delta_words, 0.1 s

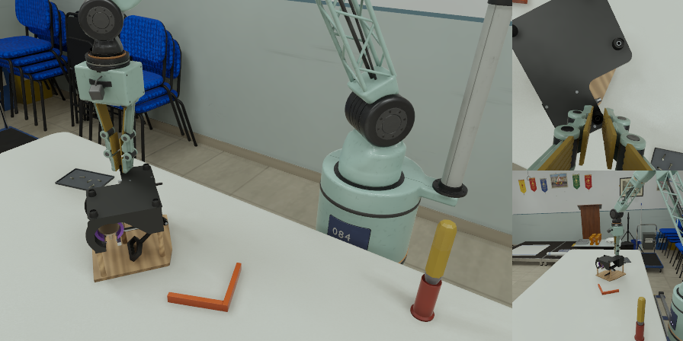R -319 502 918, -2 100 1, -97 -3 24, 16. Base. Camera 1461, 1 49 87, 100 -2 0

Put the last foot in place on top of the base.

R down 3 tipaway 0 close 6 B500500500
